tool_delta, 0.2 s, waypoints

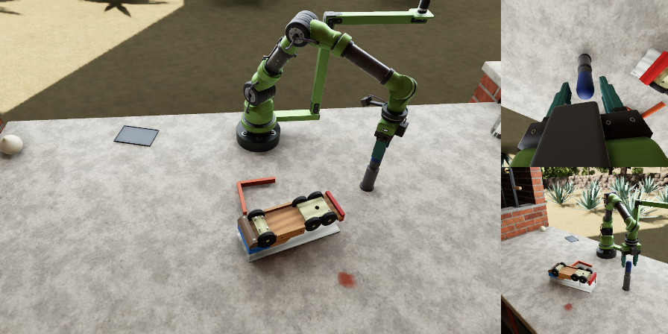R 404 748 813, 0 100 1, -57 1 -83, 56. Camera 1685, 0 71 70, 100 -1 0

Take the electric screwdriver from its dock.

R500501526
